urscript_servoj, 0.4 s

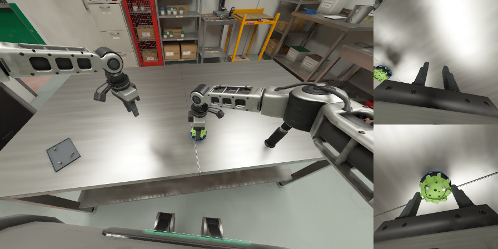R joints 78 8 -103 67 84 -72 149, 488 -13 37, 0 -1 -100, -100 -5 0, 75. L joints 102 49 -115 92 97 -73 7, 480 270 149, 0 -1 -100, 55 84 0, 34. Torso joints 412. Base. Head 5 50. Camera 117 7 520, 64 6 -77, 9 -100 0
servoj([1.3545, 0.1332, -1.7963, 1.1649, 1.4649, -1.2590, 2.5959]) # right
rq_move(81) # right
servoj([1.7720, 0.8572, -2.0143, 1.6107, 1.6995, -1.2739, 0.1285]) # left
rq_move(176) # left
set_torso([0.412])
set_base([0.000, 0.000, 0.0000])
set_head([0.0880, 0.8738])

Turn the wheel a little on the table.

servoj([1.3643, 0.1380, -1.7900, 1.1768, 1.4683, -1.2699, 2.6002]) # right
rq_move(92) # right
